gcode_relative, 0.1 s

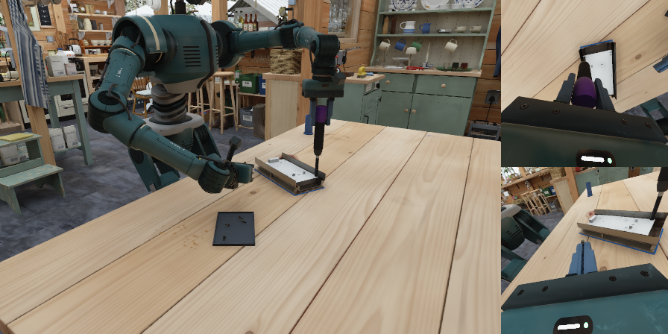R 410 -170 81, -25 94 -23, 97 26 0, 2. L 569 1 206, 0 0 -100, -79 -62 0, 35. Base. Camera 939 -918 436, -52 77 -36, 83 56 0

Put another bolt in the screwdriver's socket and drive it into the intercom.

T1 G91 G1 X0.0 Y0.0 Z0.0 A0.0 B0.0 C0.0 S0.3
T2 G91 G1 X0.3 Y0.1 Z1.7 A0.0 B0.0 C0.0 S0.0
